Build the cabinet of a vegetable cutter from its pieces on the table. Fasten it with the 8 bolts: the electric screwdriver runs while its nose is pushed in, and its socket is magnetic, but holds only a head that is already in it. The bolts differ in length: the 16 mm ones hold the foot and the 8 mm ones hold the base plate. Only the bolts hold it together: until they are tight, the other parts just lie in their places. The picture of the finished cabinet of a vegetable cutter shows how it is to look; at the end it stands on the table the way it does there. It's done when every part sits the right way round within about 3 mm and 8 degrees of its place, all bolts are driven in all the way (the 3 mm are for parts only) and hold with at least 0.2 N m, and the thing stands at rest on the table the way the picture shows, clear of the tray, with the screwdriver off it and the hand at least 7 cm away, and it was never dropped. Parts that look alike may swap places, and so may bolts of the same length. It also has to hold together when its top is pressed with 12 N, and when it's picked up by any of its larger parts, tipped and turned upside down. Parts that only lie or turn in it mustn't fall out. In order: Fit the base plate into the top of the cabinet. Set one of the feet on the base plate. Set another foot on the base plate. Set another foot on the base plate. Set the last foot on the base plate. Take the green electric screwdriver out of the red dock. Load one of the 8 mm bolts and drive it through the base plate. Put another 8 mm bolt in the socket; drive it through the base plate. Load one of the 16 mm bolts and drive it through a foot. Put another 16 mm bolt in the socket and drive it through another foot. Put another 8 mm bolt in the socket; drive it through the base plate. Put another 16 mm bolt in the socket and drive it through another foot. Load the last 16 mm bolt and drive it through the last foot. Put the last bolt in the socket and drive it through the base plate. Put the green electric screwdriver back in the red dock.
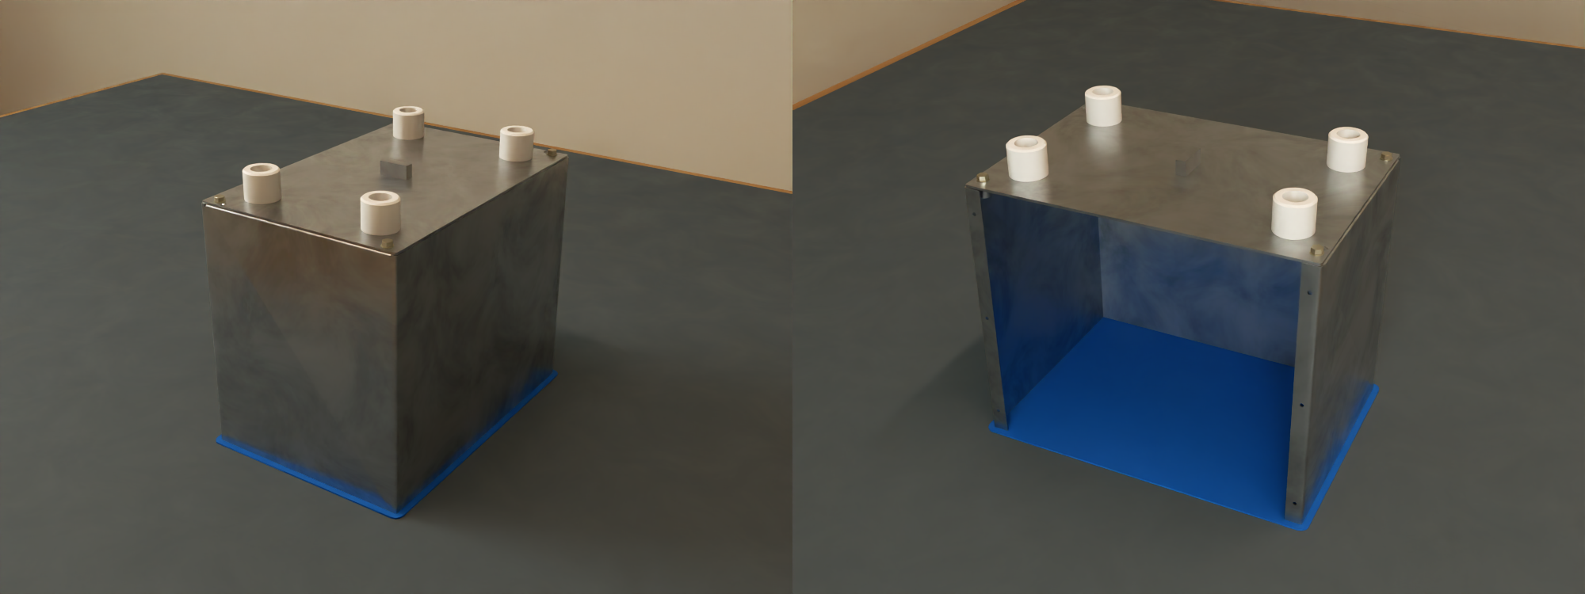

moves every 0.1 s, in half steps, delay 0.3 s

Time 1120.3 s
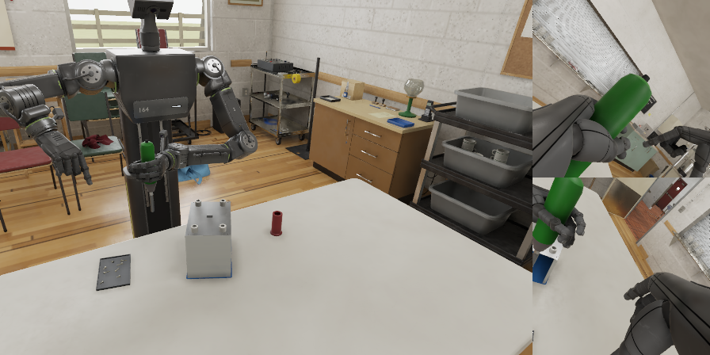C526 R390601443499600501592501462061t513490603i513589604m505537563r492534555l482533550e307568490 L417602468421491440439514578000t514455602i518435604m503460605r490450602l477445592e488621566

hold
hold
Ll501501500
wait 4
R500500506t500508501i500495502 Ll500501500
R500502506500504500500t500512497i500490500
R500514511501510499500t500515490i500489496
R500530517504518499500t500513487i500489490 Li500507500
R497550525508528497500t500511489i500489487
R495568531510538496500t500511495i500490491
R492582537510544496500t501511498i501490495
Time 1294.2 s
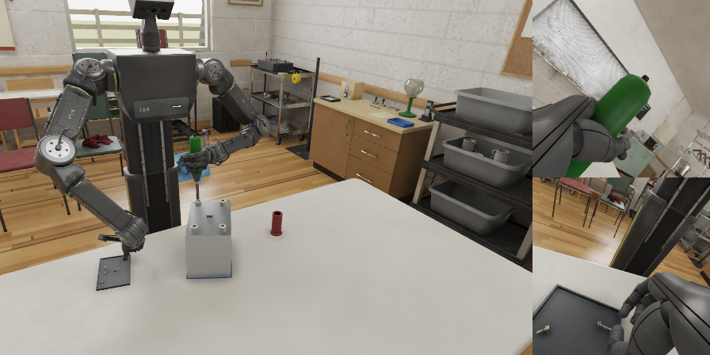C526 R397693483476597497488500599004t515527590i515551592m505537562r492534556l482532550e362601475 L443610504420490441440523577000t514455602i517435605m504461605r490450602l477449591e501619612

hold
hold
hold
hold
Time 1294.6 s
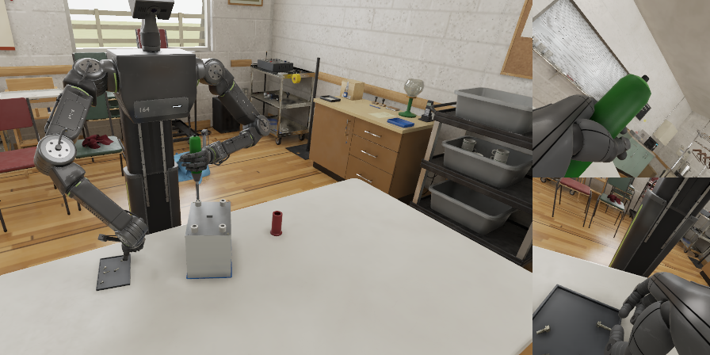C526 R397693483476597497488500599004t515527590i515551592m505537562r492534556l482532550e362601475 L443610504420490441440523577000t514455602i517435605m504461605r490450602l477449591e501619612

hold
hold
hold
hold
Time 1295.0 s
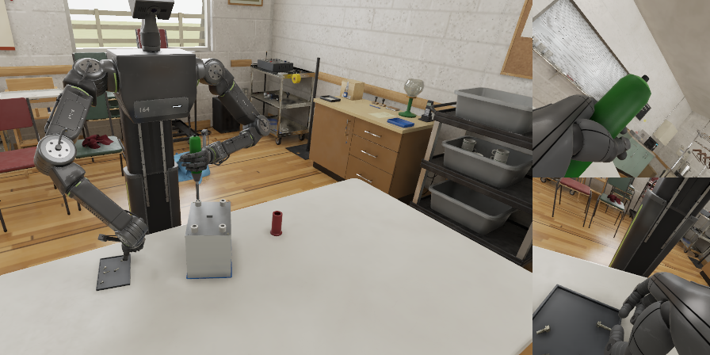C526 R397693483476597497488500599004t515527590i515551592m505537562r492534556l482532550e362601475 L443610504420490441440523577000t514455602i517435605m504461605r490450602l477449591e501619612

hold
hold
L500500503
L500496503
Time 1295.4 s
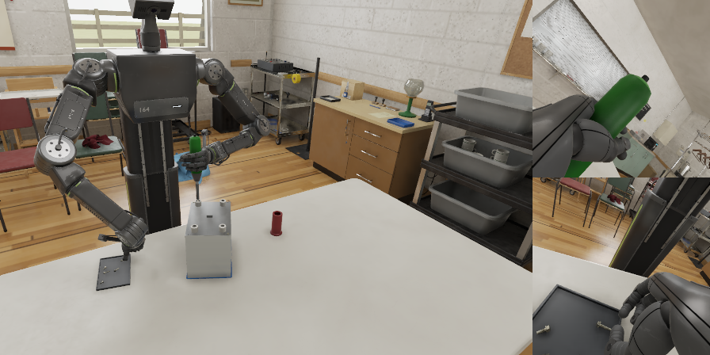C526 R397693483476597497488500599004t515527590i515551592m505537562r492534556l482532550e362601475 L443610504420490441440523577000t514455602i517435605m504461605r490450602l477449591e501619612

L499494501
L499494501
Lm501513493
L499496504
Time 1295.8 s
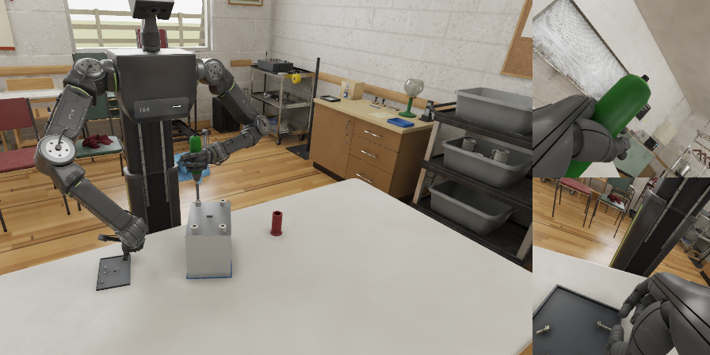C526 R397693483476597497488500599004t515527590i515551592m505537562r492534556l482532550e362601475 L444610504420490441440523577000t514455602i517435605m504461605r490450602l477449591e501618612

hold
L499498504
L500502503
L499504501
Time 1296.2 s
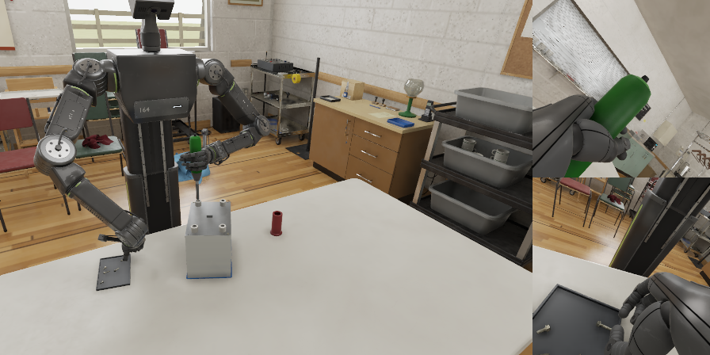C526 R398693483476597497488500599004t515527590i515551592m505537562r492534556l482532550e362601475 L444609504420489441440523577000t514455602i517435605m504461605r490450602l477449591e500619612

L499504501
hold
hold
hold
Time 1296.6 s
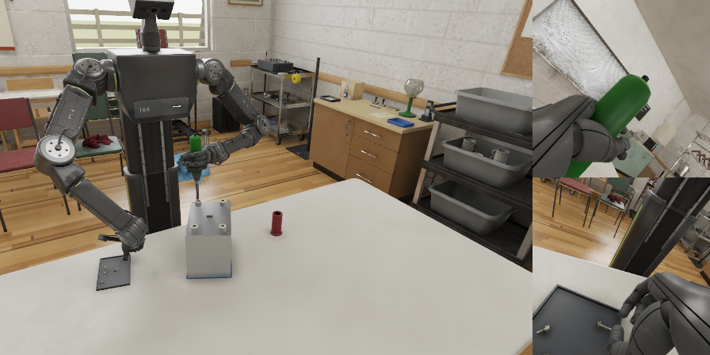C526 R397693483476597497488500599004t515527590i515551592m505537562r492534556l482532550e362601475 L443610505420489441440523577000t514455602i517435605m504461604r490450602l477449591e501618612

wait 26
L500498503
L500496503
hold
L501496501
hold
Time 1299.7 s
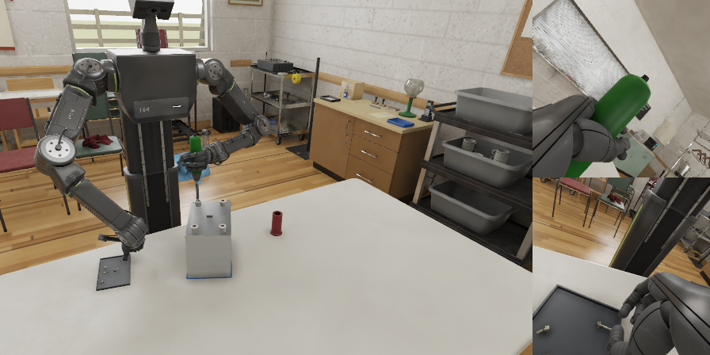C526 R397693483476597497488500599004t515527590i515551592m505537562r492534556l482532550e362601475 L443610505420490441440523577000t514455602i517435605m504461604r490450602l477449591e501618612

L501498501
L500500503
L500500503
L500502503
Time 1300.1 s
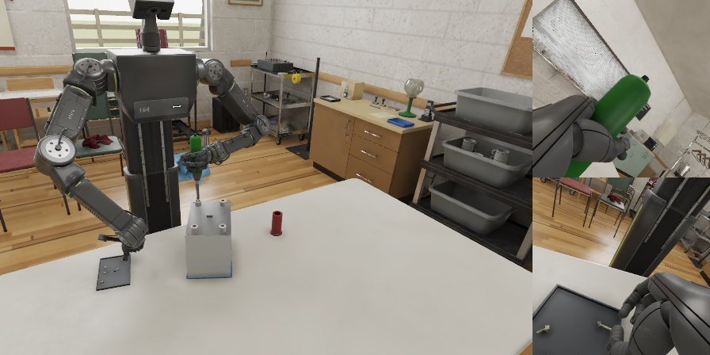C526 R397693483476597497488500599004t515527590i515551592m505537562r492534556l482532550e362601475 L444610504420489441440523577000t514455602i517435605m504461604r490450602l476449591e501618612

hold
hold
hold
hold
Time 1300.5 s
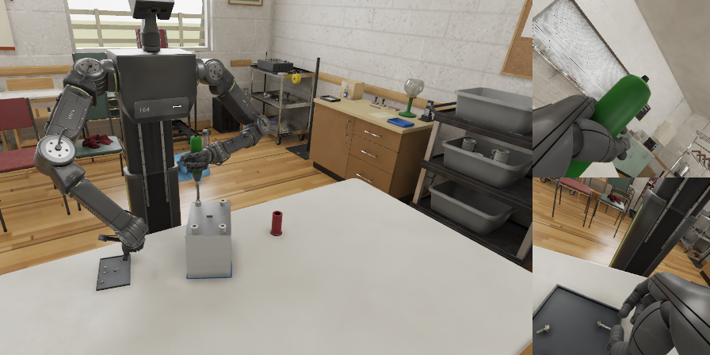C526 R397693483476597497488500599004t515527590i515551592m505537562r492534556l482532550e362601475 L444610505420489441440523577000t514455602i517435605m504461604r490450602l476449591e501618612

hold
hold
hold
Lt500475486
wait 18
L499502501
hold
L500506503
L500508503
L500510503
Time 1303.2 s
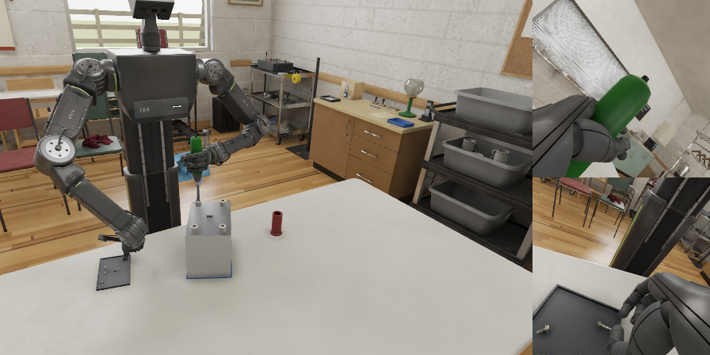C526 R397693483476597497488500599004t515527590i515551592m505537562r492534556l482532550e362601475 L444610504420489441440523577000t514455602i517435605m504461604r490450602l477449591e501618612

L499510501
L500510500
L500510500m501513493
L501510501
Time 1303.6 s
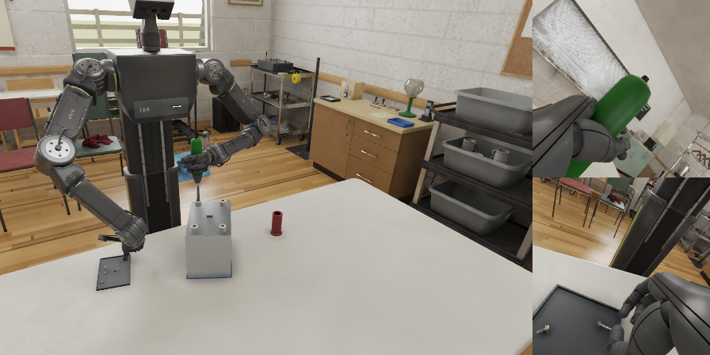C526 R397693483476597497488500599004t515527590i515551592m505537562r492534556l482532550e362601475 L444612504420489441440523577000t514455602i517435605m504462604r490450602l477449591e501618612

hold
L500506503
L499506501
hold
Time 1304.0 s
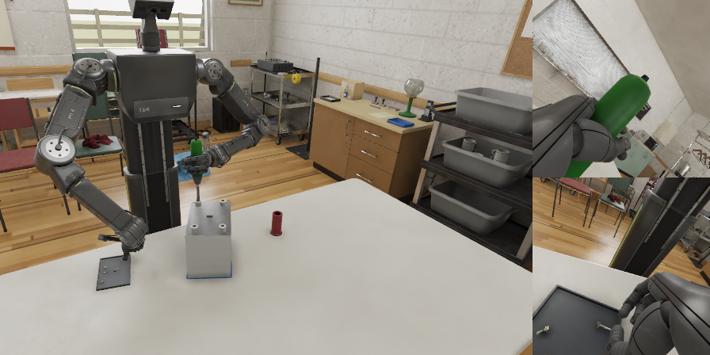C526 R397693483476597497488500599004t515527590i515551592m505537562r492534556l482532550e362601475 L444613504420490441440523577000t514455602i517435605m504462604r490450602l477449591e501618611

hold
hold
L500504503
hold
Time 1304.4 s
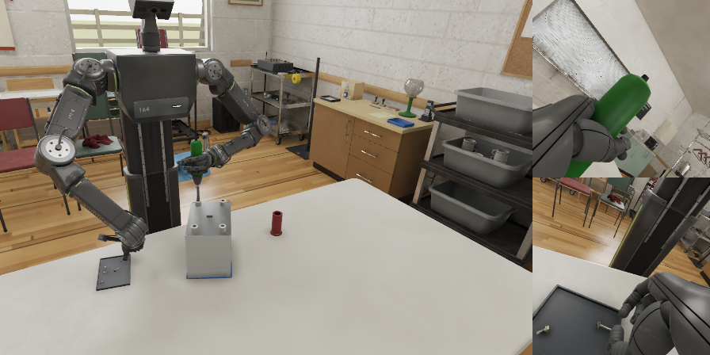C526 R397693483476597497488500599004t515527590i515551592m505537562r492534556l482533550e363601475 L444613504420490441440523577000t514455602i517435605m504462604r490450602l477449591e501618611

L500504503
hold
hold
hold
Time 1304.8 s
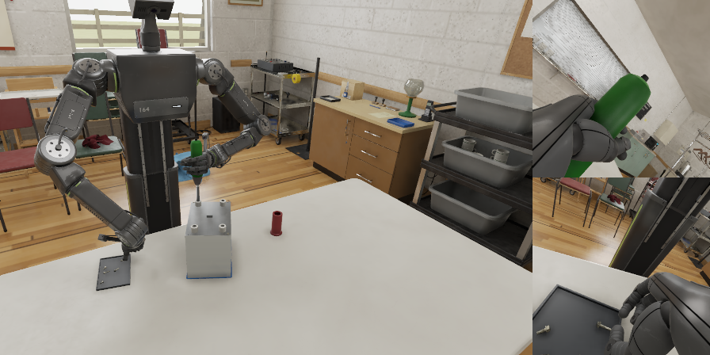C526 R397693483476597497488500599004t515527590i515551592m505537562r492534556l482532550e363601475 L444613505420490441440523577000t514455602i517435605m504462604r490450602l477449591e501618611

L499504501
hold
hold
hold
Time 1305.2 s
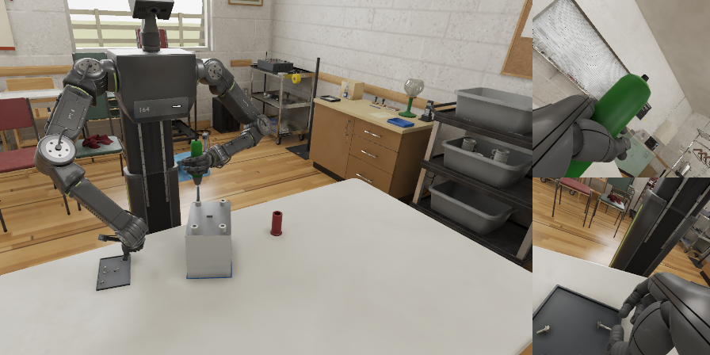C526 R397693483476597497488500599004t515527590i515551592m505537562r492534556l482532550e363601475 L444613505420490441440523577000t514455602i517435605m504462604r490450602l477449591e501618611

L500504503
hold
hold
L500504500
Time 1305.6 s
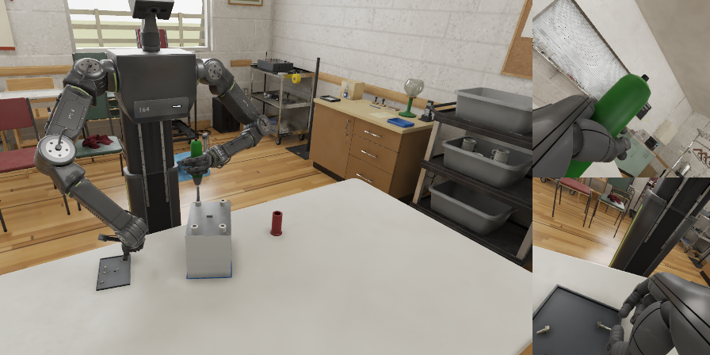C526 R397693483476597497488500599004t515527590i515551592m505537562r492534556l482532550e363601475 L444614504420490441440523577000t514455602i517435605m504462604r490450602l477449591e501618611

hold
L499504501
hold
L499504501t499474486
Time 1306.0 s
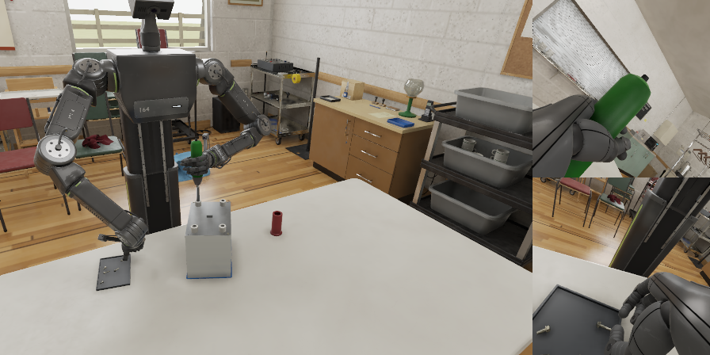C526 R397693483476597497488500599004t515527590i515551592m505537562r492534556l482532550e363601475 L444614505420490441440523577000t514455602i517435605m504462604r490450602l477449591e502618611

L500506503
Lt499473485
Lt499471483
hold
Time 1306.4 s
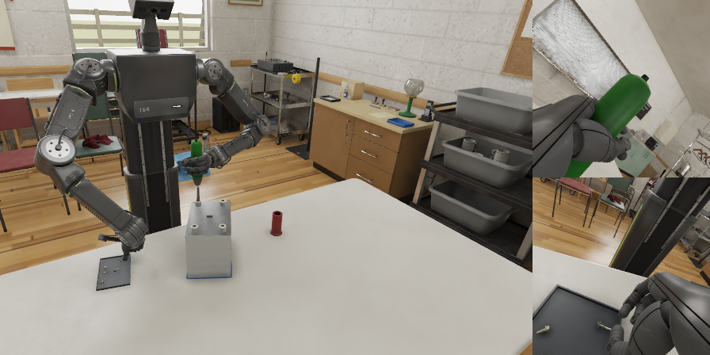C526 R397693483476597497488500599004t515527590i515551592m505537562r492534556l482532550e363601475 L444614504420490441440523577000t514456602i517435605m504462604r490450602l477449591e501618611

Lt499472484
Lt499474485
L499504501
hold
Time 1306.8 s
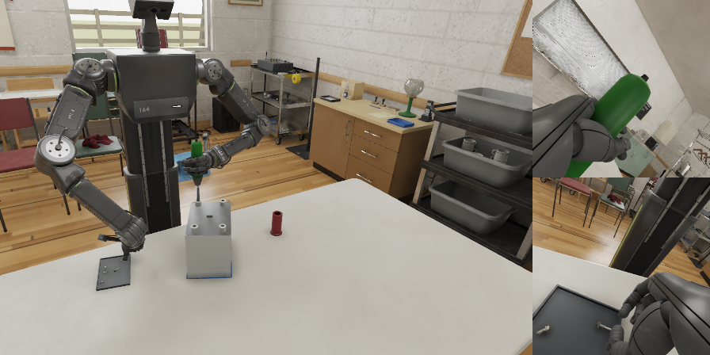C526 R397693483476597497488500599004t515527590i515551592m505537562r492534556l482532550e363601475 L444614505420490441440523577000t514455602i517435605m504462604r490450602l477449591e502618611

hold
hold
L499504501
hold
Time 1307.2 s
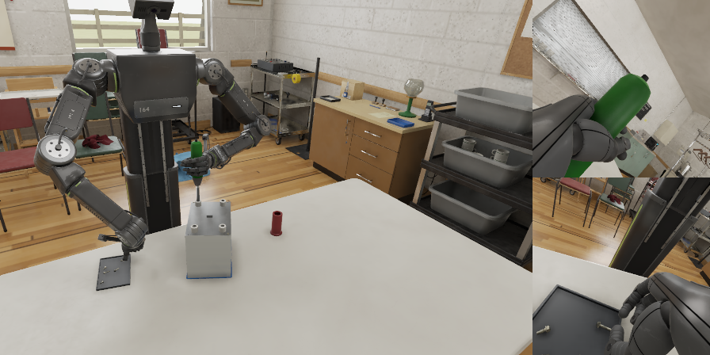C526 R397693483476597497488500599004t515527590i515551592m505537562r492534556l482532550e363601475 L444614505420490441440523577000t514455602i517435605m504462604r490450602l477449591e502618611

L499506501
hold
hold
L500504503
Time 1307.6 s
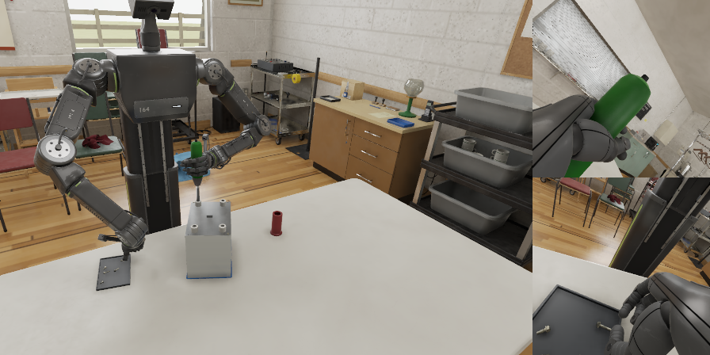C526 R397693483476597497488500599004t515527590i515551592m505537562r492534556l482532550e363601475 L444614504420490441440523577000t514455602i517435605m504461604r490450602l477449591e501618611

hold
L501504501
hold
hold
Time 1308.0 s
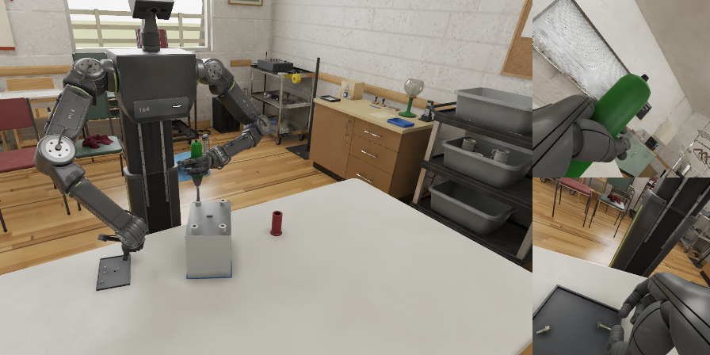C526 R397693483476597497488500599004t515527590i515551592m505537562r492534556l482532550e363601475 L444615505420490441440523577000t514455602i517435605m504462604r490450602l477449591e501618611

hold
hold
hold
hold
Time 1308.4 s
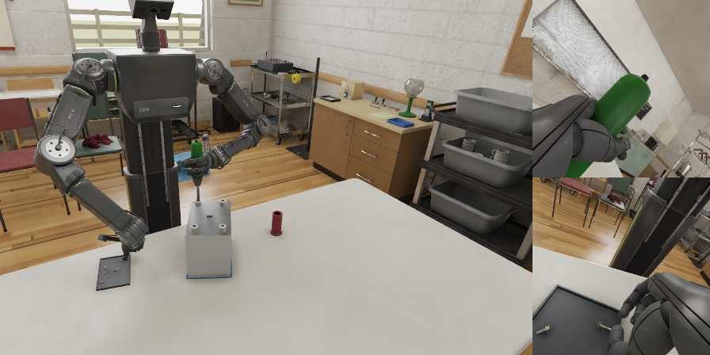C526 R397693483476597497488500599004t515527590i515551592m505537562r492534556l482532550e363601475 L444615504420490441440523577000t514455602i517435605m504462604r490450602l477449591e502618611

hold
hold
hold
hold
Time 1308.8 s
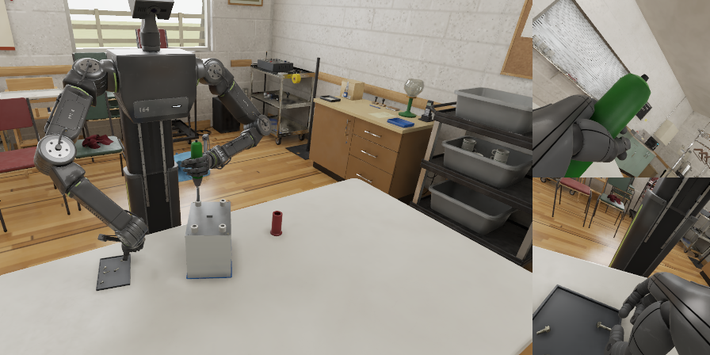C526 R397693483476597497488500599004t515527590i515551592m505537562r492534556l482532550e363601475 L444615504420490441440523577000t514455602i517435605m504462604r490450602l477449591e502618611

hold
hold
hold
hold
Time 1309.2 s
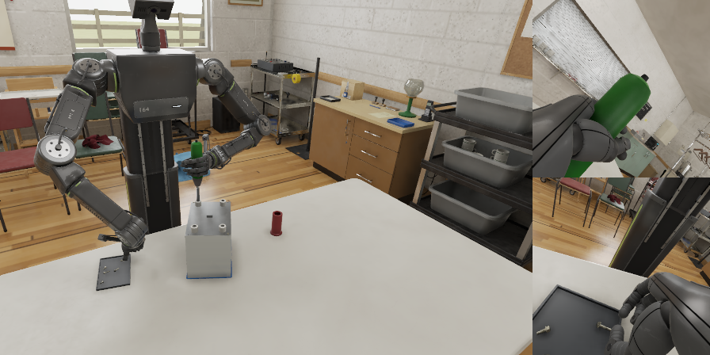C526 R397693483476597497488500599004t515527590i515551592m505537562r492534556l482532550e363601475 L444615504420490441440523577000t514455602i517435605m504462604r490450602l477449591e502618611

hold
hold
hold
hold
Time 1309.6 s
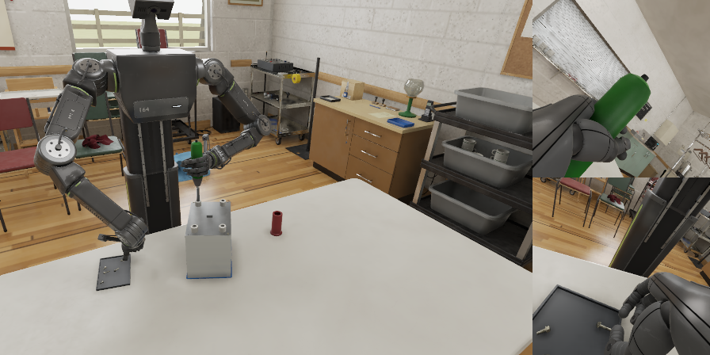C526 R397693483476597497488500599004t515527590i515551592m505537562r492534556l482532550e363601475 L444615504420490441440523577000t514455602i517435605m504462604r490450602l477449591e502618611

hold
hold
hold
hold
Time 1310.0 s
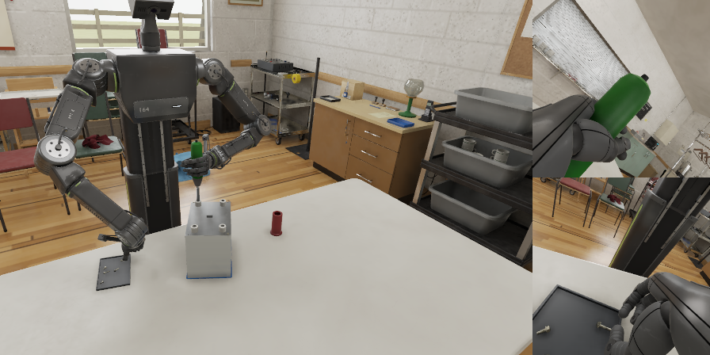C526 R397693483476597497488500599004t515527590i515551592m505537562r492534556l482532550e363601475 L444615504420490441440523577000t514455602i517435605m504462604r490450602l477449591e502618611

hold
hold
hold
hold
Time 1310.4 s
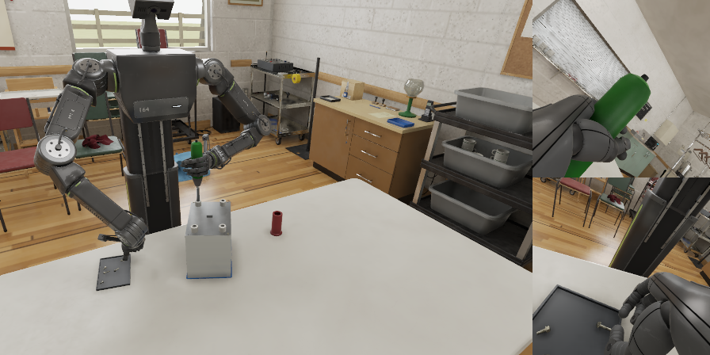C526 R397693483476597497488500599004t515527590i515551592m505537562r492534556l482532550e363601475 L444615504420490441440523577000t514455602i517435605m504462604r490450602l477449591e502618611

hold
hold
hold
hold
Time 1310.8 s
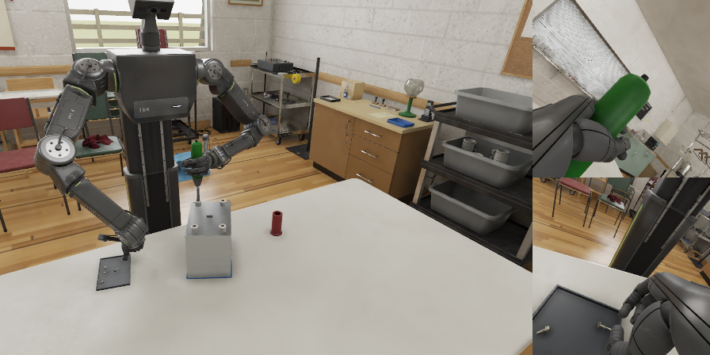C526 R397693483476597497488500599004t515527590i515551592m505537562r492534556l482532550e363601475 L444615504420490441440523577000t514455602i517435605m504462604r490450602l477449591e502618611

hold
hold
hold
hold
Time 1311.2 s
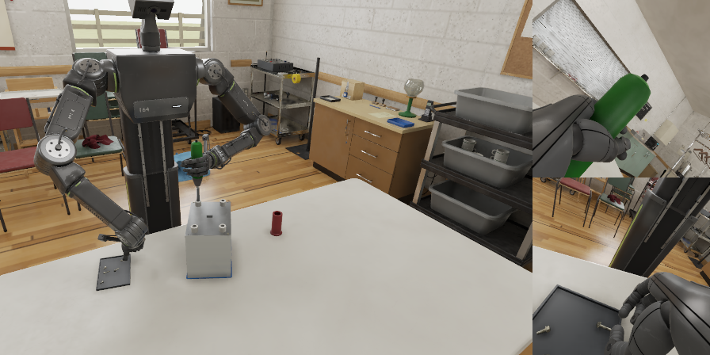C526 R397693483476597497488500599004t515527590i515551592m505537562r492534556l482532550e363601475 L444615504420490441440523577000t514455602i517435605m504462604r490450602l477449591e502618611

hold
hold
hold
hold
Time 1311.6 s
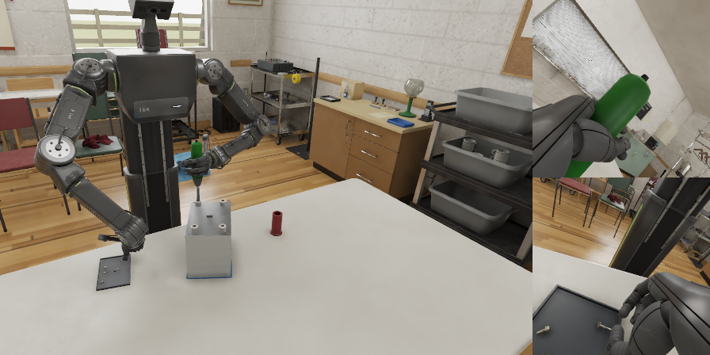C526 R397693483476597497488500599004t515527590i515551592m505537562r492534556l482532550e363601475 L444615504420490441440523577000t514455602i517435605m504462604r490450602l477449591e502618611

hold
hold
hold
hold
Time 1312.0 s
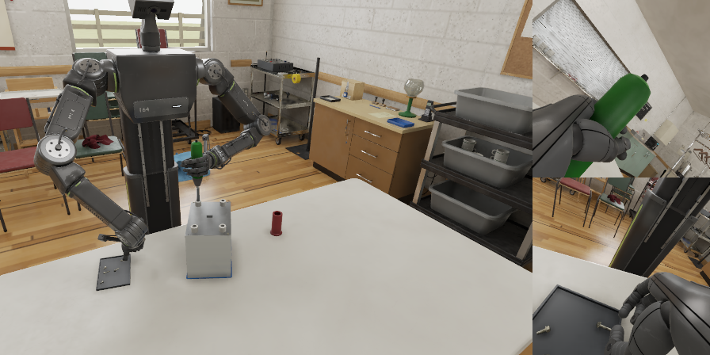C526 R397693483476597497488500599004t515527590i515551592m505537562r492534556l482532550e363601475 L444615504420490441440523577000t514455602i517435605m504462604r490450602l477449591e502618611

hold
hold
hold
hold
